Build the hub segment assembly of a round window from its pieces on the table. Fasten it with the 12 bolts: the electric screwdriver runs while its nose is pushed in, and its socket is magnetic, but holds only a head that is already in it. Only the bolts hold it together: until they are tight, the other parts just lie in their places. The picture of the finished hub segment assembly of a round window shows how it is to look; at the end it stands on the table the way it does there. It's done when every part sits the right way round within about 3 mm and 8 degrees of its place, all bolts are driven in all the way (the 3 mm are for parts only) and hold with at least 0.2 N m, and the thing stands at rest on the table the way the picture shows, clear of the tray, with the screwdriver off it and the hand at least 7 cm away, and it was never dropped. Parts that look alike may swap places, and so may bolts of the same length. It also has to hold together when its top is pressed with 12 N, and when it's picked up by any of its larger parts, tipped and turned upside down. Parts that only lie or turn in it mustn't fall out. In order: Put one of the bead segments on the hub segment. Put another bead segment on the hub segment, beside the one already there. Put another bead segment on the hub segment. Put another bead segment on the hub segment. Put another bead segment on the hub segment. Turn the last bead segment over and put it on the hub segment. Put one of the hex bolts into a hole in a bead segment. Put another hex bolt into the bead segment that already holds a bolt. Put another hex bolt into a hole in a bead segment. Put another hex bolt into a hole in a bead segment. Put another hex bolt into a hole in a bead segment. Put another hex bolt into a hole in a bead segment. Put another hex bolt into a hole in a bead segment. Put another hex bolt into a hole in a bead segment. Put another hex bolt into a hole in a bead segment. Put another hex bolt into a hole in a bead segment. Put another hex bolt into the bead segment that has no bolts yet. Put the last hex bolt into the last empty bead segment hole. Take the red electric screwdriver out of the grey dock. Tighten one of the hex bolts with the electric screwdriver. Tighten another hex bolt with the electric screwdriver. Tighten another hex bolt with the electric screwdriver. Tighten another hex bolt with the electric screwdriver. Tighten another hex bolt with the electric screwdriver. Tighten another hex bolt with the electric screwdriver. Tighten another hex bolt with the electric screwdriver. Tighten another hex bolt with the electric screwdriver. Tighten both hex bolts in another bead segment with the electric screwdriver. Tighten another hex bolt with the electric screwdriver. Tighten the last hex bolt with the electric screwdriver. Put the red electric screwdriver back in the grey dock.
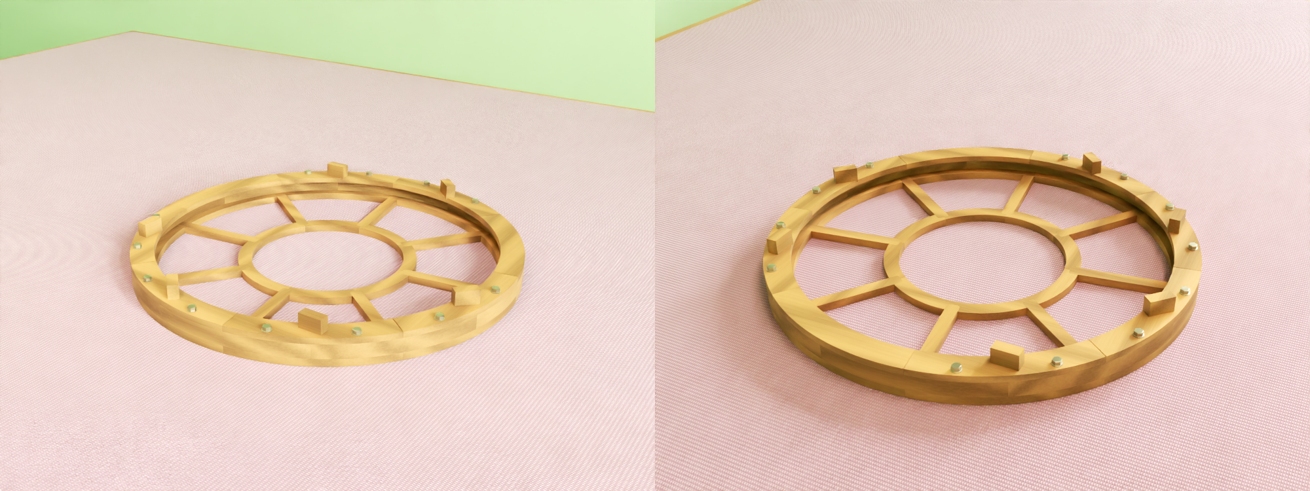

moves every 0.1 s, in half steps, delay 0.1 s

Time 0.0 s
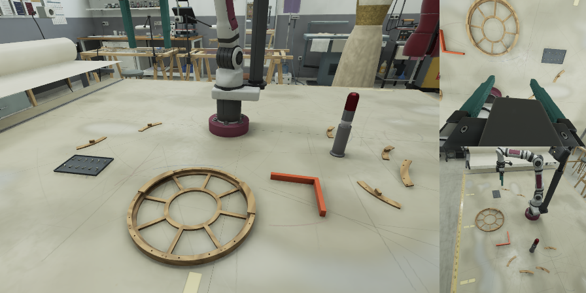C529 R456514401503600501402503517080

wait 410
R500500500500500500460
R492504505500500500460
R482510510498498499460
R467520520498496496460
R453532528498494496466
R437542535496492495500
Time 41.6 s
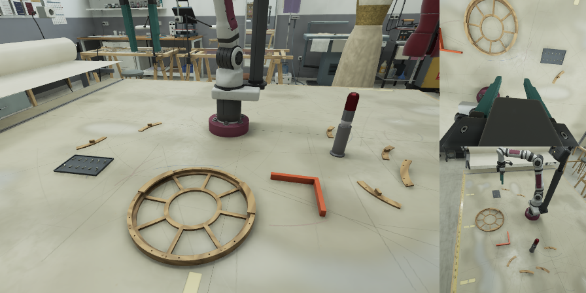C529 R452517403505600500401505515043

R426550538496490495500
R419556542495488497500
R415558545494488499500
R417558541494488499500
R421560539494486499500
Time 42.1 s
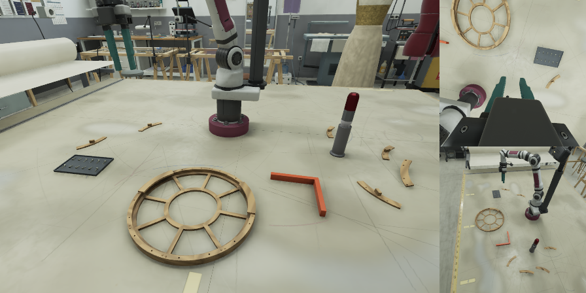C529 R432530414510599496401510506031

R425562539493484500500
R429564541490484501500
R428566543492484502500
R426566542492484502500
R424570538492484502500
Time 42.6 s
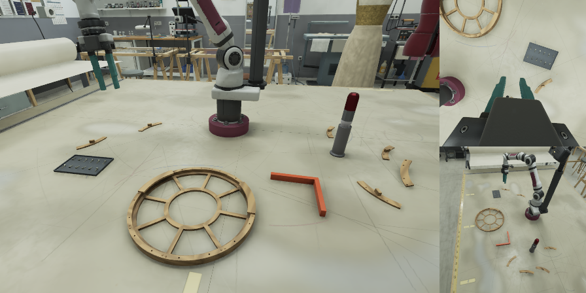C529 R414546425512599490401512491031

R425574537491484504500
R426574535491484504500
R428574534492482505500
R429576532491482507500
R431578533491482507500
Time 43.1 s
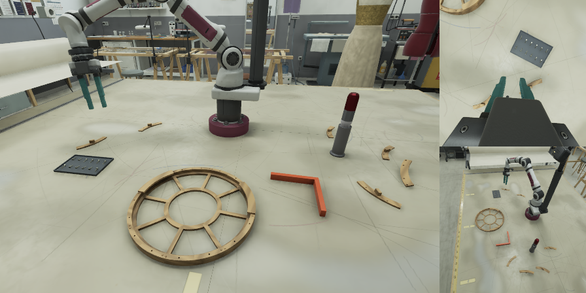C529 R395565434514598484404510475031

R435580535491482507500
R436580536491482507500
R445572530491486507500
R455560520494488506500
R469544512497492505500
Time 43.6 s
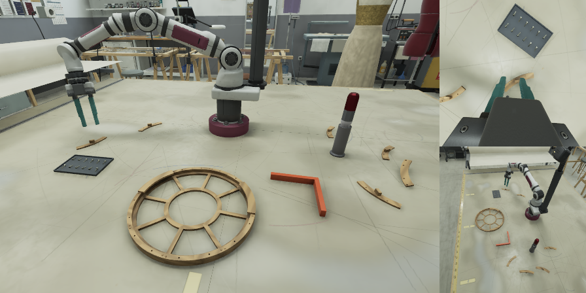C529 R381584443514597479408504461031

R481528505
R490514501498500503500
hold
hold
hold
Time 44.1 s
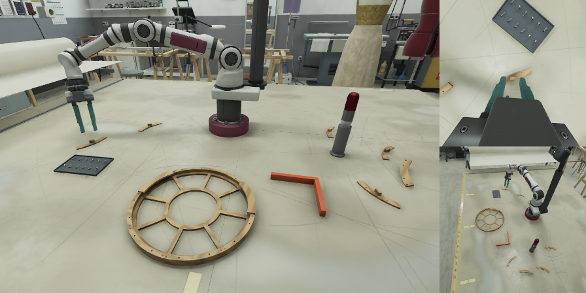C529 R377589444512597477409502458031

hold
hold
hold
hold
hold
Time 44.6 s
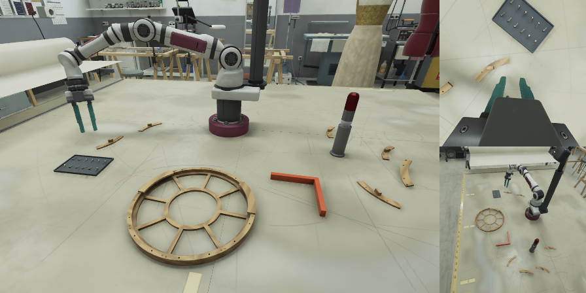C529 R377589444512597477409502458031

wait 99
R504498500
R513496501500496500500
R528494503500494500500
R550494502500490500500
R566494502501488498500
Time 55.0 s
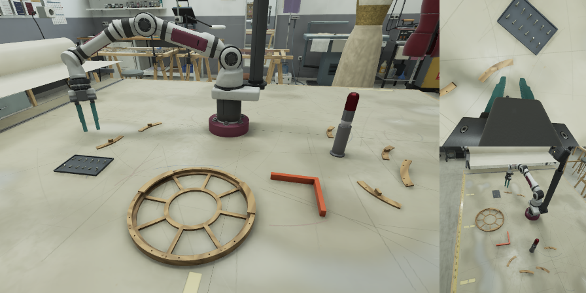C529 R381588444512597478410501456031

R568498503501488498500
R555502505501490498500
R534506502
R516506500501496498500
R506504501
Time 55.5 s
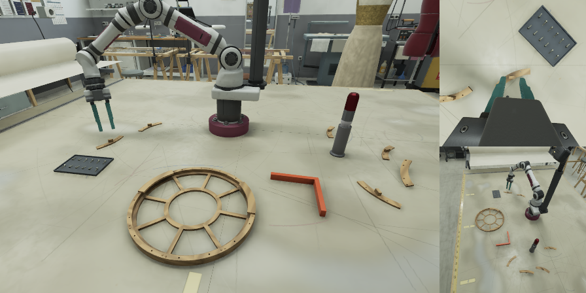C529 R394589445514597479414501449031

R502502501
hold
hold
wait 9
R500506500
R500512500
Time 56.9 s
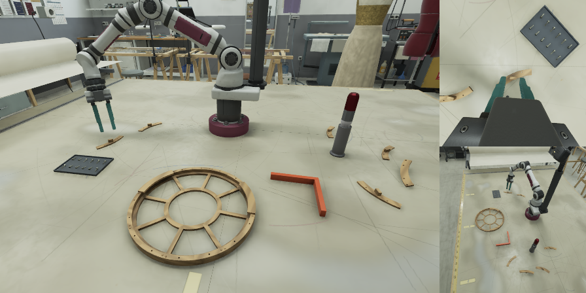C529 R394589445514597480414502448031

R498524499
R498532499
R500536500
R502536501
R500528500
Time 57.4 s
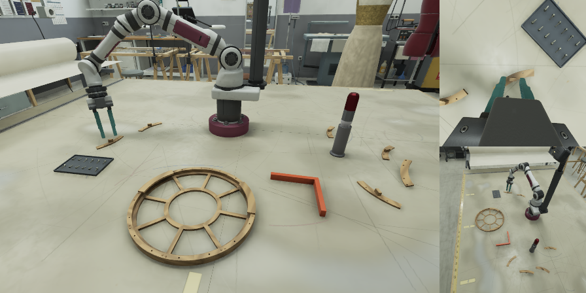C529 R394596445515597480414502448031

R498518499
hold
R500502500
R500500500500500500470
hold
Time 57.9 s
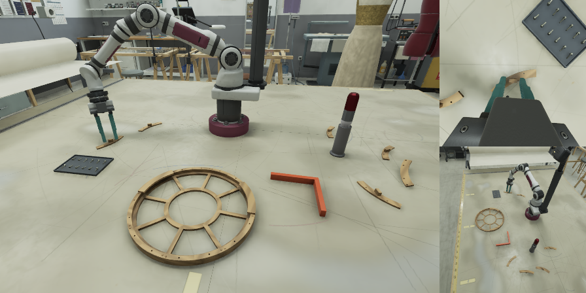C529 R394600445515597479414502448031

hold
hold
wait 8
R500498500
R500490500
R502480501
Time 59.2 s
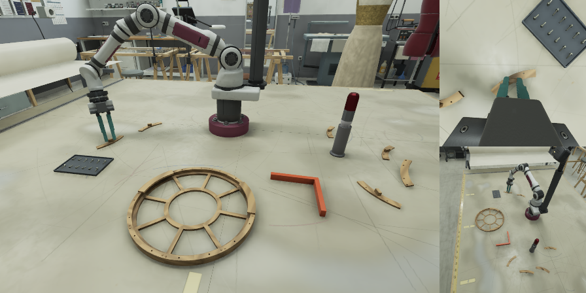C529 R394599445515597480414502448017

R504468498
R508458491
R520452475503504499500
R533454457505508499500
R548464435508512498500
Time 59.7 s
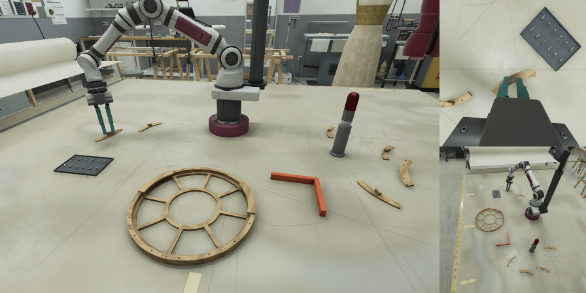C529 R398589440513597481413502451017

R557474420508514498500
R566482413507514500500
R570486414507516500500
R570486414505516499500
R568486413504514500500
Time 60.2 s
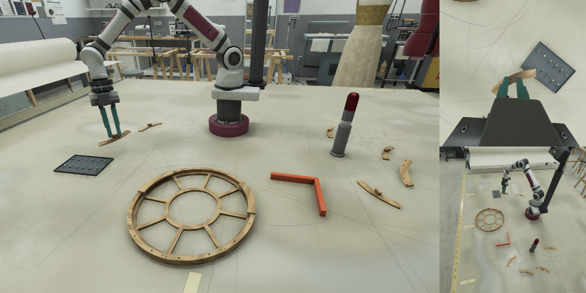C529 R412584421511598486408505462017

R567490412503514502500
R566494409503514502500
R565496411502516501500
R565494411502516501500
R568494410501516503500
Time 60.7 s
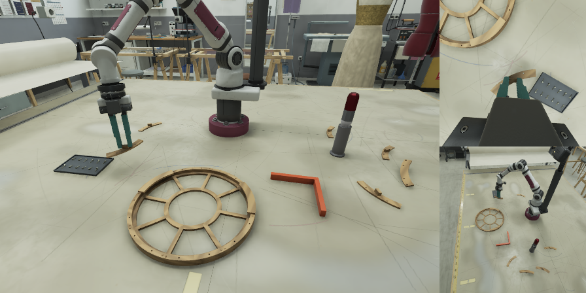C529 R429582398507599489403504475017

R570496407500516504500
R570500409498516503500
R568502413496516502500
R564504412495518501500
R562504411495518501500
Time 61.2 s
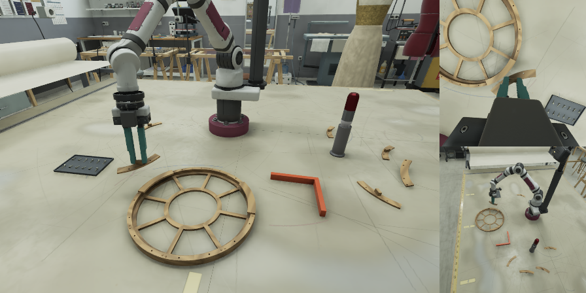C529 R448581373501599489400500491017

R562506409495520501500
R564508405495522501500
R566510405492522502500
R568510406490522501500
R570512407488522500500
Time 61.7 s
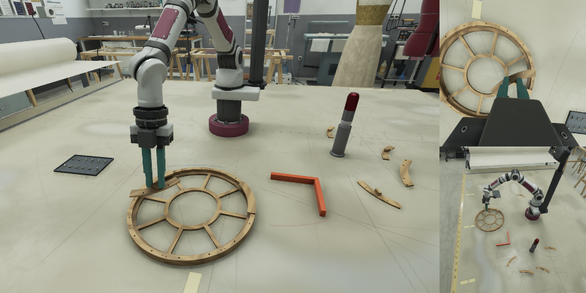C529 R464583349496599485400498509017

R570514407489524498500
R569516408489524498500
R565520411489526498500
R557526420489524498500
R545530432489520498500
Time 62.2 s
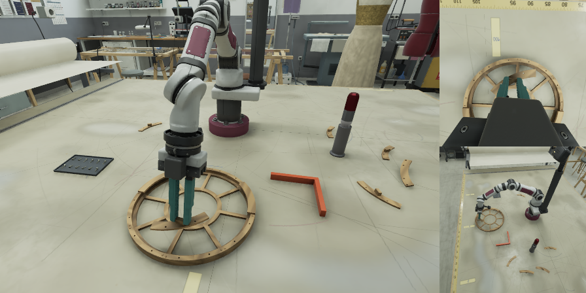C529 R480587327493598479405500531017

R532530450491512499500
R521526466494508499500
R509520482
R501516494
hold
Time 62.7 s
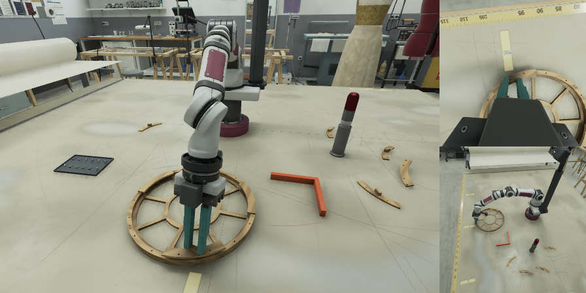C529 R485593320492597476407502537017

R500504500
hold
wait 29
R500502500
R499504502
R499504502497502501500
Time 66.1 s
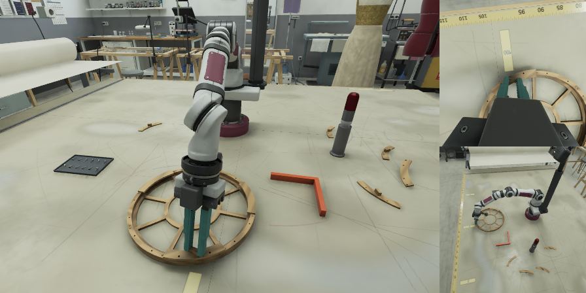C529 R485594320492597476407502537017

R498506503
R498506503500500500500
R500504504
hold
R501506503
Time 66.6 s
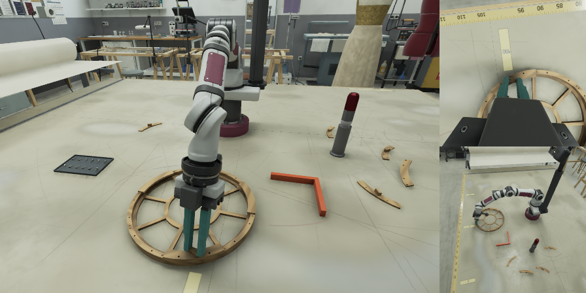C529 R485595320492596475407502537017

R499506502
hold
R499506502
hold
hold
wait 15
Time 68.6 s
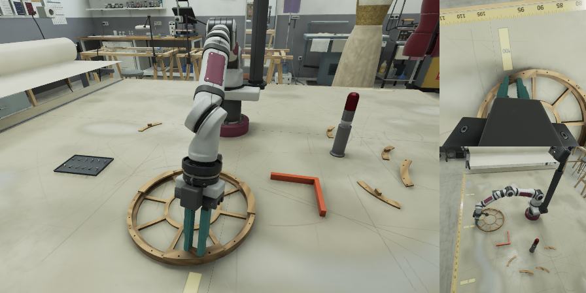C529 R485595321492597475407502537017

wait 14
R500500500
R500496500498500499500
R501492498
R500488496
R499488495
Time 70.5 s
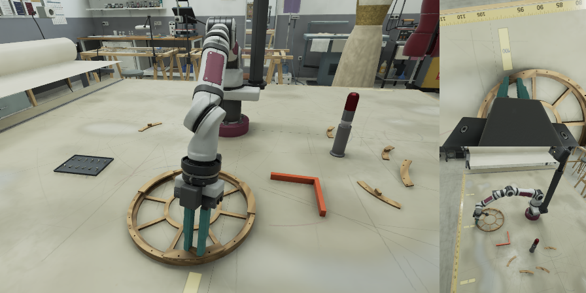C529 R485595321493596474407503537017

hold
hold
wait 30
R503502499
R503504499499502502500
R502508501
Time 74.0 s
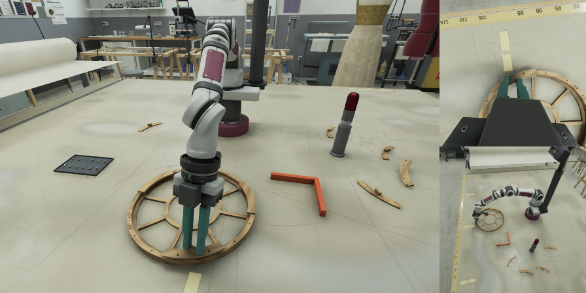C529 R485593320493596474407503537017

R500508500
R501506503
R500504504
R500504504
R499506502
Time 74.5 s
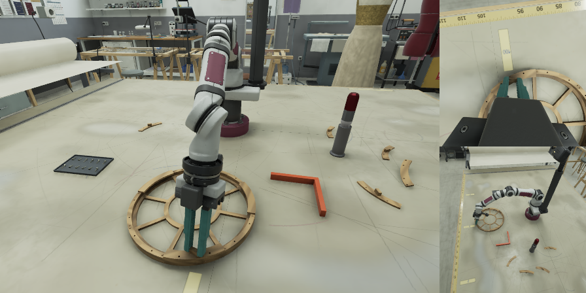C529 R485595320492596474408503538017

hold
R500508500
hold
hold
hold
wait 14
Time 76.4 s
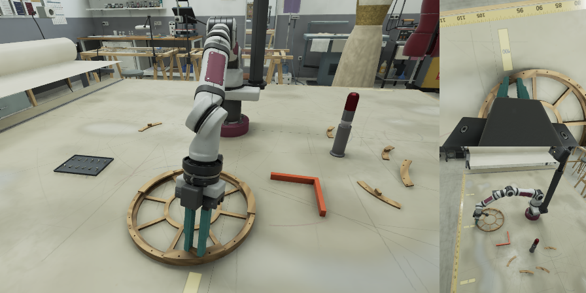C529 R485595321492596474408503539017

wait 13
R502506501500498500500
R502502501
R502498501499498502500
R501492498
R500490496
R500492496
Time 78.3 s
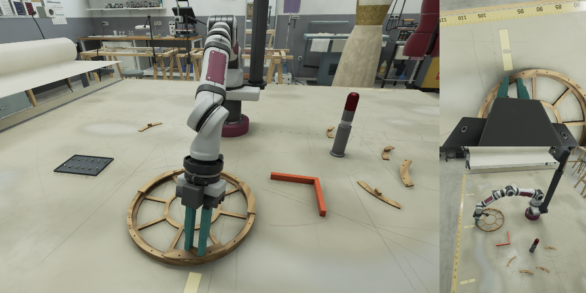C529 R485594321491596473407502538017

hold
hold
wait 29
R500502500
R498504499498500499500
R497506501
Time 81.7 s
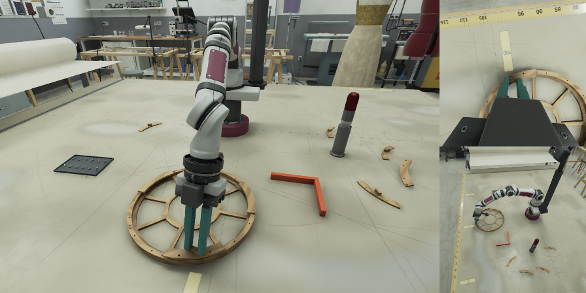C529 R485594320491596473407502538017

R497504501
R499504502
R500504504
R500504504
R501504503
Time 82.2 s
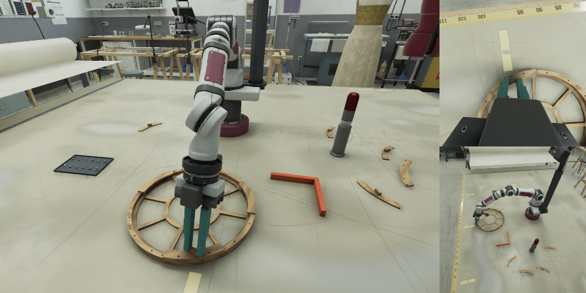C529 R485595321492596472407503538017

R500504500
R500506500
hold
hold
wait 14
R500504500500500500500
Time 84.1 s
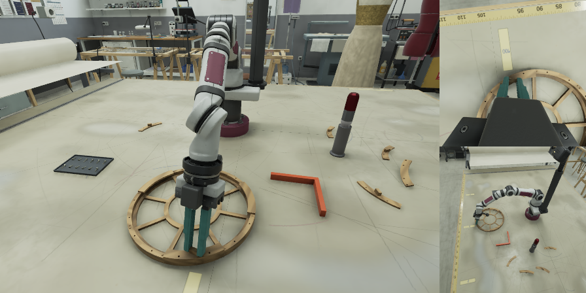C529 R485595321491596473407502537017

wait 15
R500504500500500500515
R500504500500500500513
hold
hold
hold
